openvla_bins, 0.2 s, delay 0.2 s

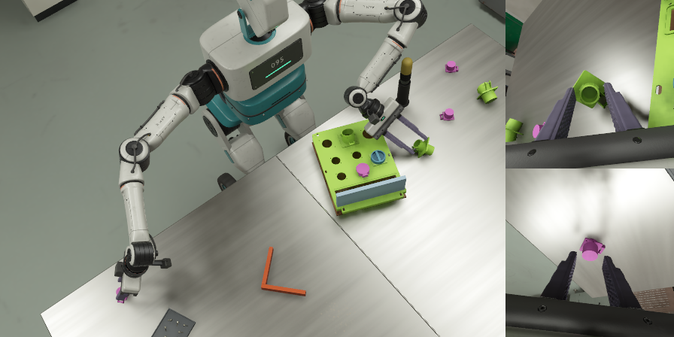R -391 357 1745, -38 51 77, 2 84 -54, 44. L 526 -80 1877, 80 55 23, -60 75 29, 49. Base. Camera 1663, -14 -52 -85

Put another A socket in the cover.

128 128 128 128 128 128 88 128 128 128 128 128 127 41 128 128 128
